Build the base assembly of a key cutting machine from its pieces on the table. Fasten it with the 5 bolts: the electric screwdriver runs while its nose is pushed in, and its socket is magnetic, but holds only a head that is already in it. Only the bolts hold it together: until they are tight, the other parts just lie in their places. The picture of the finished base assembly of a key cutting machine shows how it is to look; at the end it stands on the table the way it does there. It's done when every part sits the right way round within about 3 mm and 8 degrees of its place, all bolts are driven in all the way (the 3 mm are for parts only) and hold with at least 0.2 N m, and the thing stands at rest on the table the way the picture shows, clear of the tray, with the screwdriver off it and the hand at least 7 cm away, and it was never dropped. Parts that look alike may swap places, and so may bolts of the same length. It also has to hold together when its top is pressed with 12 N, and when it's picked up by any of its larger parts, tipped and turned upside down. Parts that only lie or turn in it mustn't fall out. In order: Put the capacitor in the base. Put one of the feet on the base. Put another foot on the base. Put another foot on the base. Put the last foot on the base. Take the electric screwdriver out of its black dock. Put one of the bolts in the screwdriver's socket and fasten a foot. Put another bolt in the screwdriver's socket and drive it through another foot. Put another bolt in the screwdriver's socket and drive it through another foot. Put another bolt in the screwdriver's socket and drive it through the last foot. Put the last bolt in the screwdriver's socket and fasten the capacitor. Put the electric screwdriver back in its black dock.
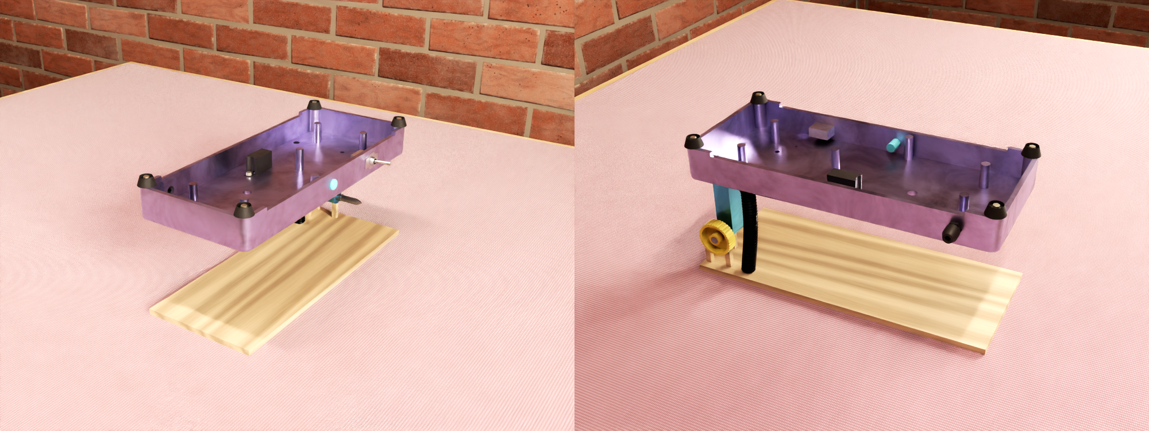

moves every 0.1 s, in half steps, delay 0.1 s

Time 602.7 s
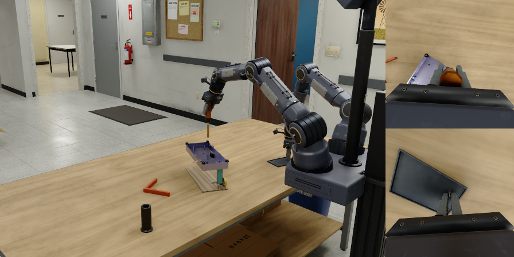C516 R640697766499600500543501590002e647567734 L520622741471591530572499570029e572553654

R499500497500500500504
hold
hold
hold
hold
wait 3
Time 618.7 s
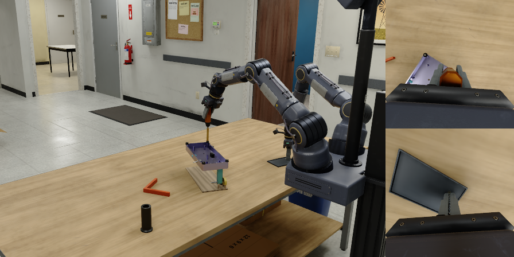C516 R640697766499600500543501590002e647567734 L520628741471591531572500570029e572554655

L502512497
hold
hold
L501512498
hold
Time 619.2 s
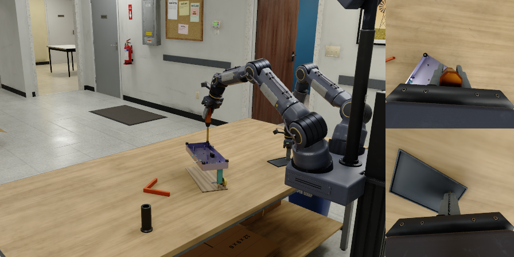C516 R640697766499600500543501590002e647567734 L520628741471590531572500570029e572554655

hold
L502512497
hold
hold
hold
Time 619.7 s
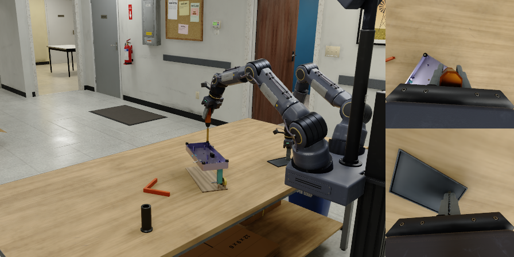C516 R640697766499600500543501590002e647567734 L520629741471591531572500570029e572554655

L502512497
hold
hold
L502512497
hold
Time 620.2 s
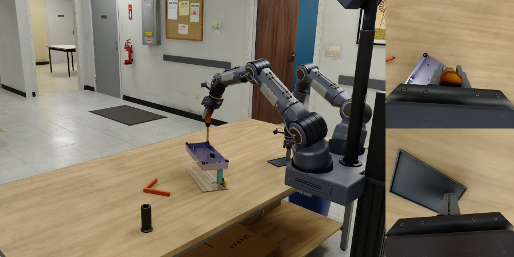C516 R640697766499600500543501590002e647567734 L520629741471591531572500570029e572554655

L502512497
hold
L501512498
hold
L502514497
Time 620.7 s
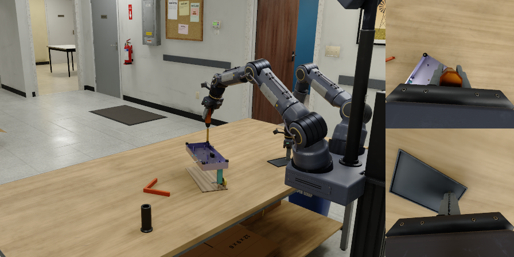C516 R640697766499600500543501590002e647567734 L520629741471591531572500570029e572555655

hold
L502512497
hold
hold
hold
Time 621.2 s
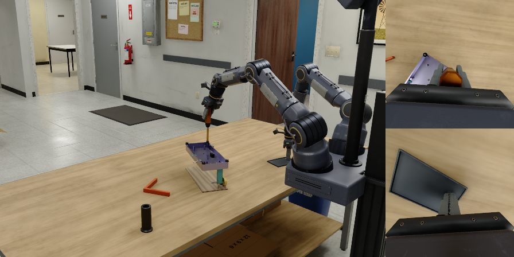C516 R640697766499600500543501590002e647567734 L520629741470591530571500570029e572555655

hold
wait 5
Le504506509
hold
hold
hold
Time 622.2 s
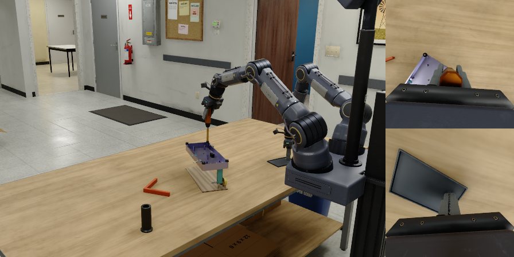C516 R640697766499600500543501590002e647567734 L520629741471591531572500570029e573554656

hold
hold
hold
hold
hold
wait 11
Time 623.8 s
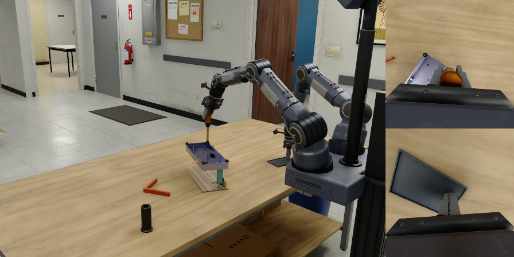C516 R640697766499600500543501590002e647567734 L520629741471591531572500570029e573554656

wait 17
R501496498
R501488498 L499508497
R498478499 L499504497
R495466497497496505500 L499500497
R488462493494490513500 L501496498
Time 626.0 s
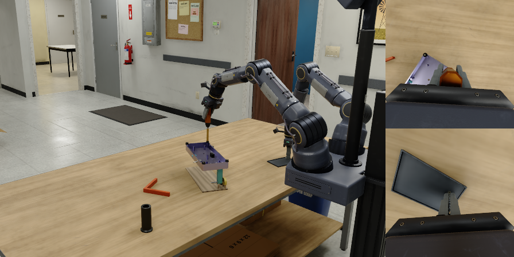C516 R640695766499600500543501590002e647565734 L520629741471591530572500570029e573555656

R479462489491484523500 L501494498
R469466486486478531500 L501490498
R464464485484476537500 L501478498
R462464486485474540500 L507466500
R462464486488474542500 L531464503502506501500
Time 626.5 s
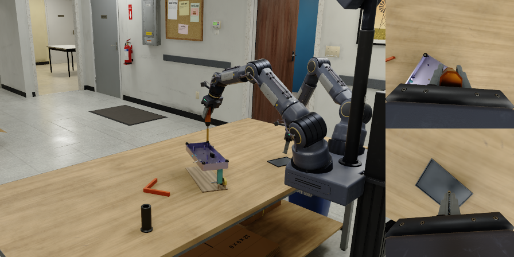C516 R634686764481598490529516594002e665559738 L520628741471591530572500570029e573554656

R462464486490476543500 L555470506500512500500
R462460486492478544500e577528524 L578472510498516499500
R462460486492478544500 L589478512498518499500
R463460484494480543500 L592480514500518500500
R460460485496482545500 L592480514501516498500
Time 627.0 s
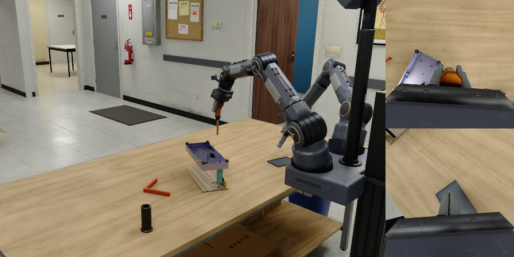C516 R623675760447580471494531595002e685564744 L536619744475591533579500561029e579547653

R463458484497482547500 L592478514499516497500
R464456485497482547500 L592478514498518499500
R464456485499486547500 L590480513500518500500
R463458487501488548500 L595478514500518500500
R466458486501488548500 L593478513500518500500
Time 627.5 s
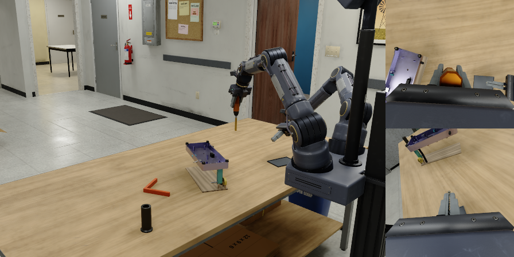C516 R613664757425551459466524591002e697575747 L561614749481591536588499547029e588541653

R468458487501490548500 L592478514502518501500
R468460487502494546500 L592478514503518499500
R471462487501496540500 L590478513501518498500
R470470484501496529500 L585480515500516500500
R468478483502498515500 L575488511502514501500
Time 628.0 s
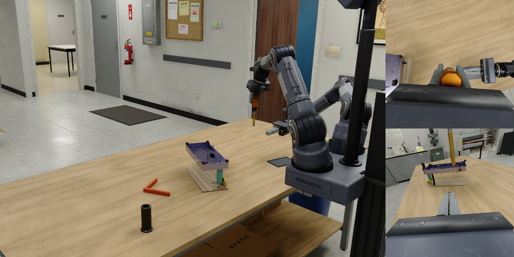C516 R604653754414517453453505588002e703590750 L586609753487591540595499532029e597539653

R473486483500500507500 L551502505503510499500
R484492488 L519516500
R491498492 L506512499500502500500
hold
hold
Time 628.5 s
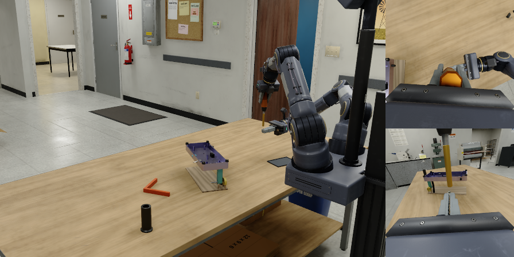C516 R598650751413511452452501588002e701592751 L597610756490591541597499525029e601540655

hold
hold
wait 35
L500500496
L501508491
L502514489
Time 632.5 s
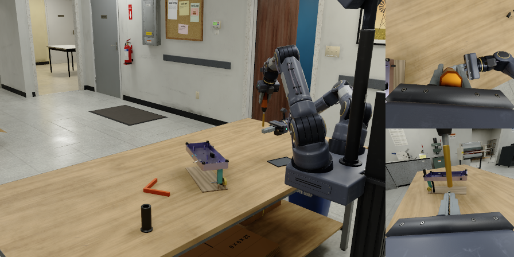C516 R598650751413511452452501588002e701592751 L597610756490591541597499524029e601539655

R501496498 L501512491
L500508496
L500506496
L499504494
L500506493
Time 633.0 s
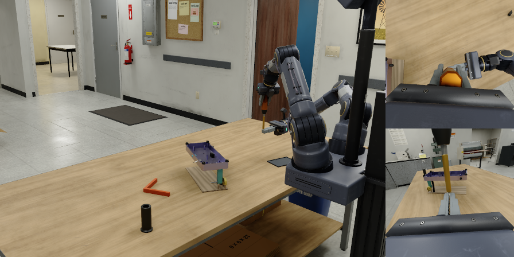C516 R599650751413511452452501588002e701592751 L598614755490591541597499524029e601539655

L500506496
L500508496
L502510497
L500510496
L500510496
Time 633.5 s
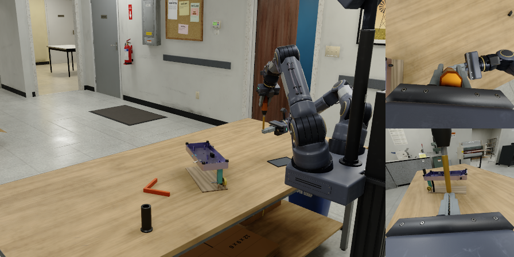C516 R599650751413511452452501588002e701592751 L598615755490590542597499525029e601539655

hold
hold
hold
hold
hold
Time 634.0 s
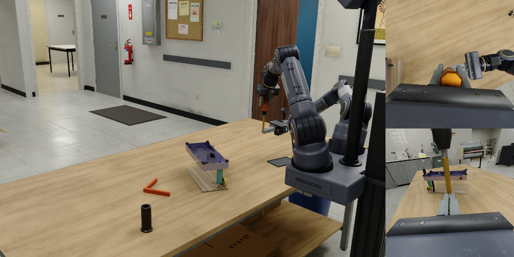C516 R599650751413511452452501588002e701592751 L598615755490590542597500525029e601540655

hold
hold
hold
hold
hold
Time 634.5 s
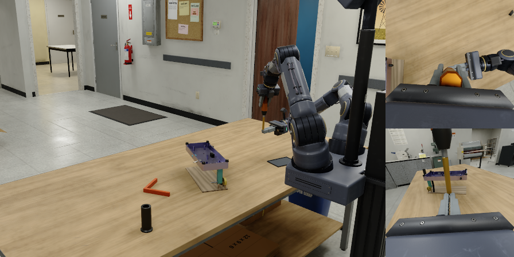C516 R599650751413511452452501588002e701592751 L598615755490590541597500525029e601540655

hold
hold
hold
hold
hold
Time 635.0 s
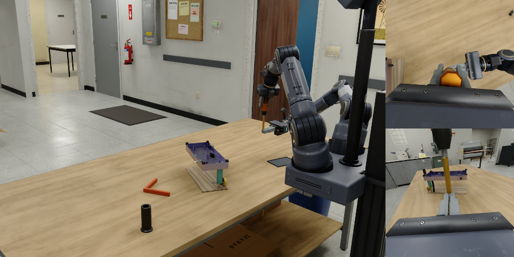C516 R599650751413511452452501588002e701592751 L598615755490590541597500525029e601540655

hold
hold
hold
hold
hold
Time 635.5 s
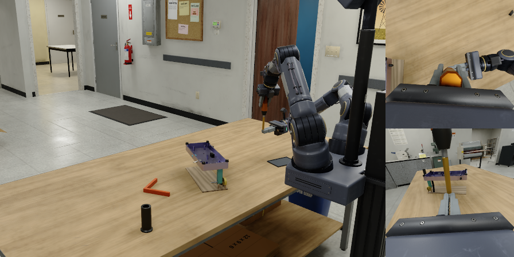C516 R599650751413511452452501588002e701592751 L598615755490590541597500525029e601540655

hold
hold
hold
hold
hold
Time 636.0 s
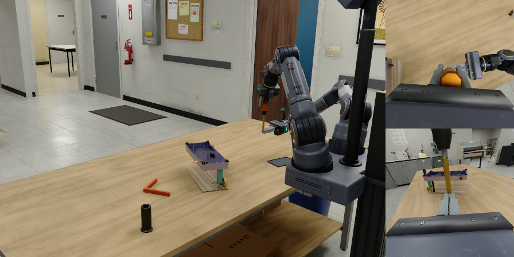C516 R599650751413511452452501588002e701592751 L598615755490590541597500525029e601540655

hold
hold
hold
hold
hold
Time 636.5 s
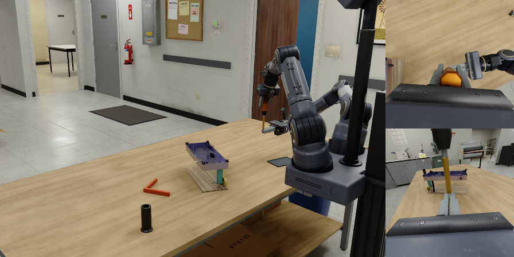C516 R599650751413511452452501588002e701592751 L598615755490590541597500525029e601540655

hold
hold
hold
hold
hold
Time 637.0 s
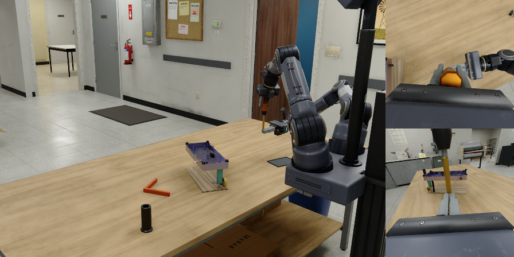C516 R599650751413511452452501588002e701592751 L598615755490590541597500525029e601540655

hold
hold
hold
hold
hold
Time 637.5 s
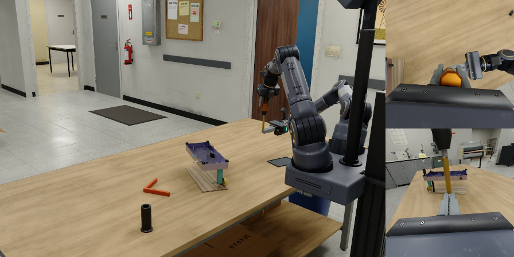C516 R599650751413511452452501588002e701592751 L598615755490590541597500525029e601540655

hold
hold
hold
hold
hold
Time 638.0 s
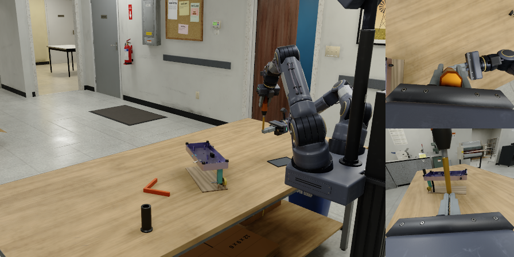C516 R599650751413511452452501588002e701592751 L598615755490590541597500525029e601540655

hold
L502504497
L502500497
R500496496499500502515 L502498497
R500496496500500500508 L500498496
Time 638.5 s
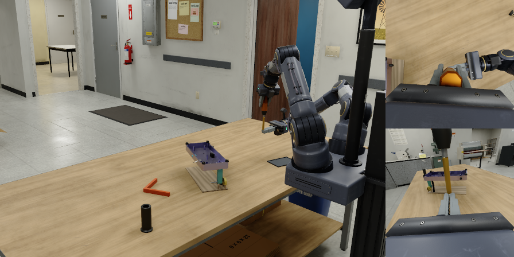C516 R599650751413511452452501588002e701592751 L598615755490590541597500525029e602540655

hold
hold
R499498497
L501500498
L501494498
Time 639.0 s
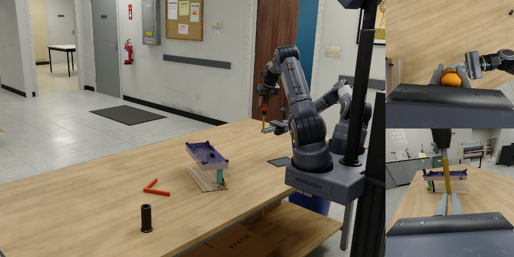C516 R598650751413511452452501588010e701592751 L598615755490591541597500524029e601540655

L501482498
L496470495
L482470487500498500500
R499500497 L465482476500496500500
L445496464500494500500
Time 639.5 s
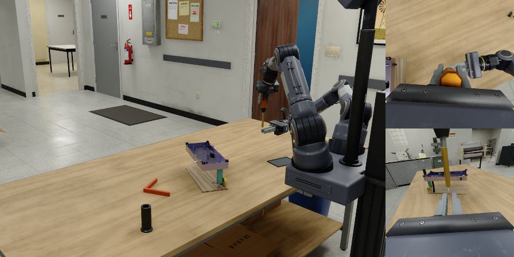C516 R598650751413511452452501588010e701592751 L595611753490591541597500525029e601538653

R499500497 L432502454500494500500
L425506449500492500500
R501500498 L422508447500492500500
R501500498 L422508447500492500500
L421508449500492500500
